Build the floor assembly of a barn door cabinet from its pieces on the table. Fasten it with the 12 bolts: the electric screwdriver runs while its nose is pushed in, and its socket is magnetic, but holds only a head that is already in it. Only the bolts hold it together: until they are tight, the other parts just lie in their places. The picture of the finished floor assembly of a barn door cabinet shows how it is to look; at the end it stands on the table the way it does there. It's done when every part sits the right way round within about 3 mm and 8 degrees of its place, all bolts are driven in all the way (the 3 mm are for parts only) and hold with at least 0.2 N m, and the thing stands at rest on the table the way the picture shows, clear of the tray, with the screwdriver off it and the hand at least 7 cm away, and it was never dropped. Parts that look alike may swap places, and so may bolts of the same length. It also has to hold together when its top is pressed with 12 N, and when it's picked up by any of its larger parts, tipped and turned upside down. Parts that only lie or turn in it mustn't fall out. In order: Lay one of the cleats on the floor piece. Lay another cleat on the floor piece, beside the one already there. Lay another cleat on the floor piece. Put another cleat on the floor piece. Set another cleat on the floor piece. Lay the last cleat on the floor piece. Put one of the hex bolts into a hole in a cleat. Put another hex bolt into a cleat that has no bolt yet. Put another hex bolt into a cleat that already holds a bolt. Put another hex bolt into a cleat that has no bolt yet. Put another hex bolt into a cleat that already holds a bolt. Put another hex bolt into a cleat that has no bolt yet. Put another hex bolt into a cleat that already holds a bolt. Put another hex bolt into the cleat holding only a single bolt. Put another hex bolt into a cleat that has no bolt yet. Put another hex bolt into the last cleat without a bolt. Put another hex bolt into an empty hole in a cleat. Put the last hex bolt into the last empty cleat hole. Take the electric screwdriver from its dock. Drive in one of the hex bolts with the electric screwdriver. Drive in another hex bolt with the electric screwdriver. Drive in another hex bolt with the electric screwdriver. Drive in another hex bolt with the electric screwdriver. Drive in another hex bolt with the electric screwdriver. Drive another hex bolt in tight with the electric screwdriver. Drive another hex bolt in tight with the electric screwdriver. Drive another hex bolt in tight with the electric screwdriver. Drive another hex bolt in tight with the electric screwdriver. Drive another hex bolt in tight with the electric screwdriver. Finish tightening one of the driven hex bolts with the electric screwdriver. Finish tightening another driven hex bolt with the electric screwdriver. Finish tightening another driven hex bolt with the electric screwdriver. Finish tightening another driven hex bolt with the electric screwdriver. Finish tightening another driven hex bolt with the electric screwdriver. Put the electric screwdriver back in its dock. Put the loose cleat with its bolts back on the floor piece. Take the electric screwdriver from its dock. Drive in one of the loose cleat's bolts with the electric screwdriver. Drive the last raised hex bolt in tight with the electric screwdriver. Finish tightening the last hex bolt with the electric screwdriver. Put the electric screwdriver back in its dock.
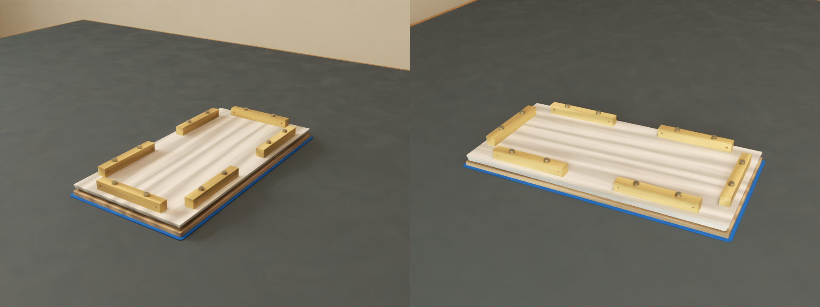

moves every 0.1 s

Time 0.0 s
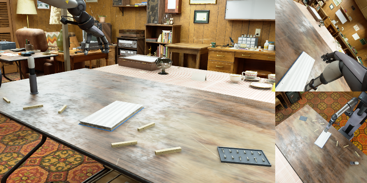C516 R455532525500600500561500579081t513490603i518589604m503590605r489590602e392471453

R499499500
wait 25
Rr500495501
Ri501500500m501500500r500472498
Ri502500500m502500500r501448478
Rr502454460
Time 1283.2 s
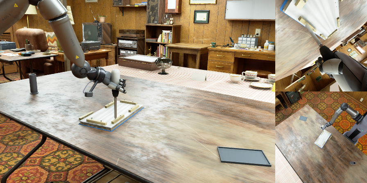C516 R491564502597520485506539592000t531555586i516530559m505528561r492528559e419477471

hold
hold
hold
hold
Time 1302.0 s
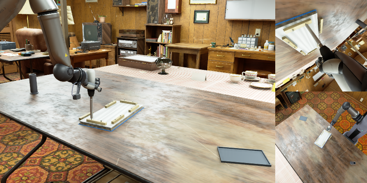C516 R466564509592520534460539583000t531555585i516530559m505528561r492528559e414472472

hold
hold
hold
hold
R499502500
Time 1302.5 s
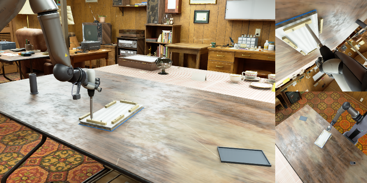C516 R466564509592520534460539583000t531555586i516530559m505528561r492528559e415472472

R499503500
R499504500
hold
hold
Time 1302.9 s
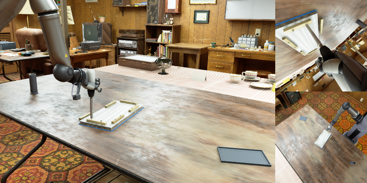C516 R466564509592520535460539583000t531555586i516530559m505528561r492528559e415472473

R500503500
hold
R500503500
Rt497506496
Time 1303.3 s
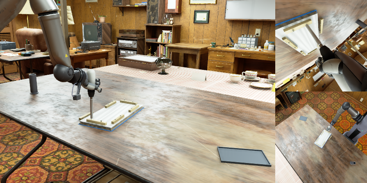C516 R466565509592520534460539583000t531555586i516530559m505528561r492528559e415473473

hold
hold
hold
R499503500
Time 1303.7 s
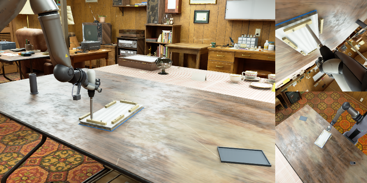C516 R466565509592521535460539583000t531555585i516530559m505528561r492528559e415473473

hold
hold
hold
R499503500m500508481
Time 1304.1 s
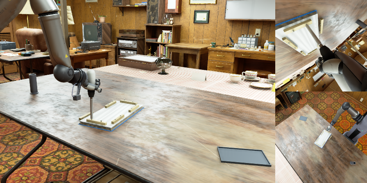C516 R466565509592520535460539583000t531555585i516530559m505528561r492528559e415473473

hold
hold
hold
Rr501507478
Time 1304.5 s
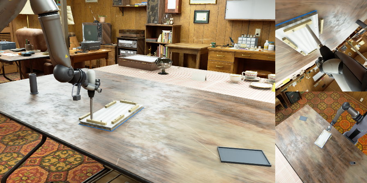C516 R466565509592520535460539583000t531555585i516530559m504528561r492528559e415473473

hold
Rt498505497
R499503500
hold
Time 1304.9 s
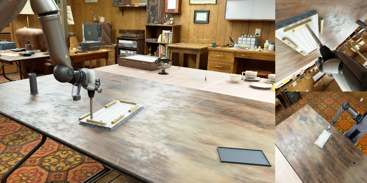C516 R466565509592520535460539583000t531555585i516530559m504528561r492528559e415473473

hold
hold
hold
hold
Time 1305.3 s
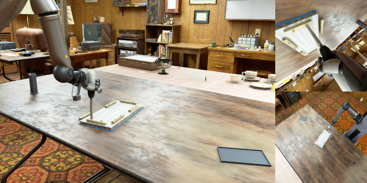C516 R466565509592520535460539583000t531555585i516530559m504528561r492528559e415473473

hold
R499503499
hold
hold
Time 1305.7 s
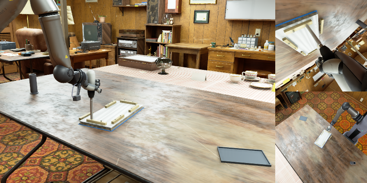C516 R466565509592520535460539583000t531555585i516530559m504528561r492528559e415473473

hold
hold
hold
Rm500508482
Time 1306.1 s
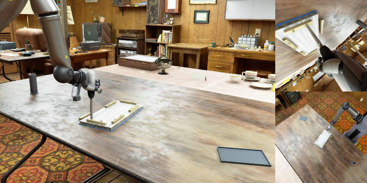C516 R466566509592520535460539583000t531555585i516530559m504528561r492528559e416473473

hold
R499503500
hold
Rr500506478
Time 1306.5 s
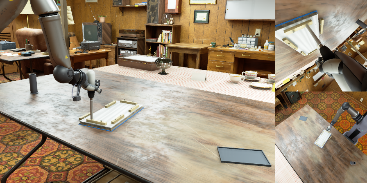C516 R466566509592520535460539583000t531555585i516530559m504528561r492528559e416473473

hold
hold
Ri501508486m501508482
hold
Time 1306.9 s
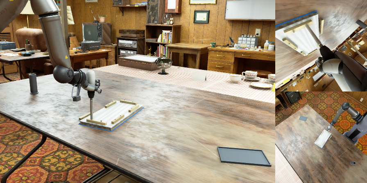C516 R466566509592520535460539583000t531555585i517530559m504528561r492528559e416473473

hold
hold
R499503500
Rt497504498
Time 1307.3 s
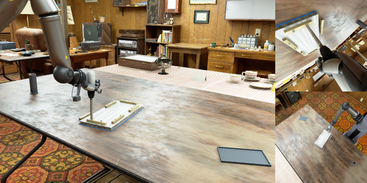C516 R466566509592520535460539583000t531555585i517530559m505528561r492528559e416473473

hold
R500503500
hold
hold
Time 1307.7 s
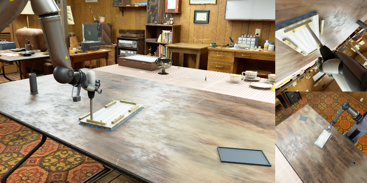C516 R466566509592520535460539583000t531555586i517530559m505528561r492528559e416474473

hold
Rm500508482
Rt498505497
hold
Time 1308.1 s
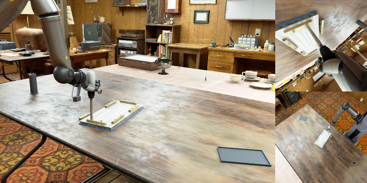C516 R466566509592520535460539583000t531555586i517530559m505528561r492528560e416474473

hold
hold
hold
hold
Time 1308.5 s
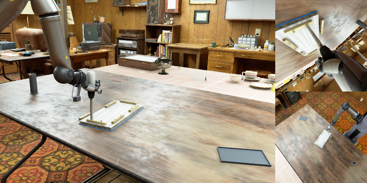C516 R466566509592520535460539583000t531555586i517530559m505528561r492528559e416474473

hold
Ri500508486
hold
hold
hold
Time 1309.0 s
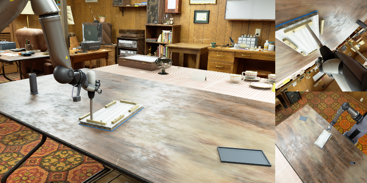C516 R466566509592520535460539583000t531555586i516530559m505528561r492528559e416474473

Rt497506497
hold
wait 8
Rt498506496
hold
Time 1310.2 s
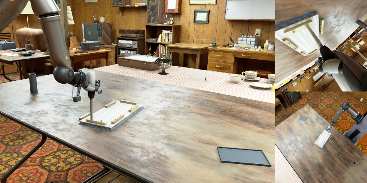C516 R466566509592520534460539583000t531555586i516530559m505528561r492528559e416474473

R499500500
R499498500
R499494500
R500491503
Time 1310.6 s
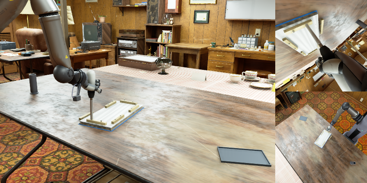C516 R466566509592520534460539583000t531555585i516530559m505528561r492528559e415473473

R502487511
R505482522
R507482538
R511486552
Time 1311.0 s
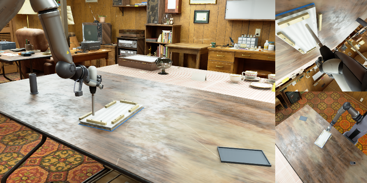C516 R468561514592519534461539583000t531555585i516530559m505528561r492528559e413471475

R514490561e497503527
R515492565
R515493566
R515494566
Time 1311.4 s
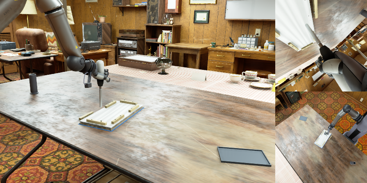C516 R472559531592519534461540583000t531555585i516530559m505528561r492528559e412472484

R515495567
R516497567
R516500565e503523532
R514502560
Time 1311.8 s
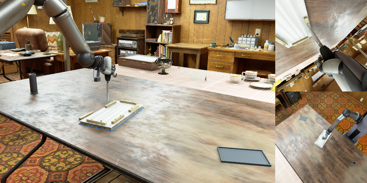C516 R479558554592519534461540583000t531555585i516530559m505528561r492528559e412477496

R511503549
R507503535
R503502521
hold
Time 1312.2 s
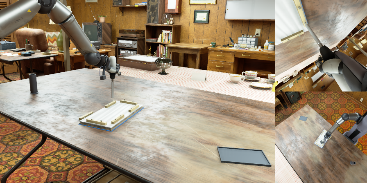C516 R482560567592520534461539583000t531555585i516530559m505528561r492528559e413484503

hold
hold
hold
hold
hold
hold
hold
hold
hold
Rt497506497
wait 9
Rm500508481
hold
hold
Rt498506496
hold
hold
hold
hold
hold
hold
hold
hold
R498501499
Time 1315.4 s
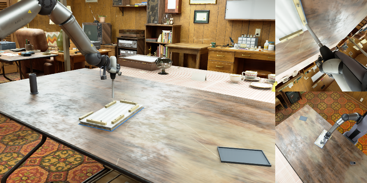C516 R482560568592519534461539583000t531555585i516530559m505528561r492528559e413484503

R498503498500500500500
R497504498
R497504498
R497502499
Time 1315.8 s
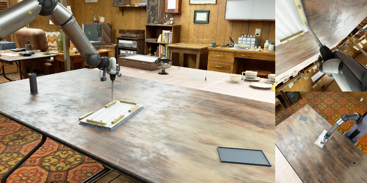C516 R482562568592519534461539583000t531555585i516530559m505528561r492528559e413485504

R498501500i501508487
hold
R498499500
hold
Rm500508482
hold
